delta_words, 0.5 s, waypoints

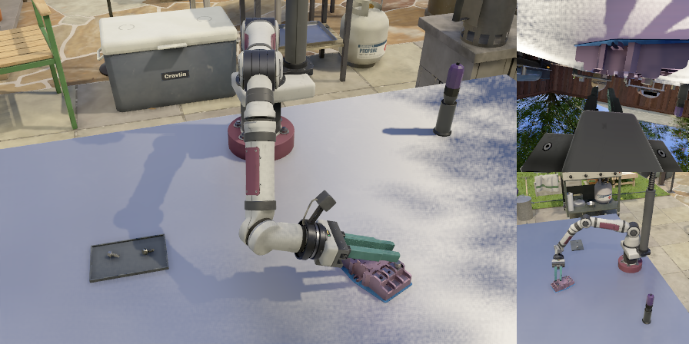R 227 672 666, 95 29 11, -14 7 99, 17. Camera 744, -1 59 80, 100 1 0

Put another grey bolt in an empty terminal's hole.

R left 95 up 12 away 10 tipnear 29 ccw 13 tipleft 9
